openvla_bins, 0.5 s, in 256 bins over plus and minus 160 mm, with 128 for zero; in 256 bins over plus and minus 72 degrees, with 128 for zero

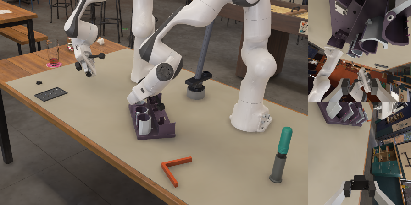R -338 -154 1856, 29 81 -52, -23 -46 -86, 30. L -43 -40 1619, -30 27 92, -77 50 -40, 36. Camera 888, 4 -89 -46

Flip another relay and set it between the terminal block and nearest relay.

195 139 71 103 134 117 75 72 92 131 190 121 140 116
